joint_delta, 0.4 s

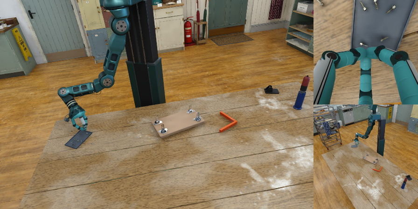R joints 46 20 72 50 -110 77, 411 -188 45, 7 19 -98, -36 -91 -20, 0, tips 0 -8 150, 7 4 150, -6 4 150. Torso joints 715. Base. Camera 1107 736 870, -72 -40 -56, -41 90 -11

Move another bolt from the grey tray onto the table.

R467464561497688684511t500494502i504502502m495503502
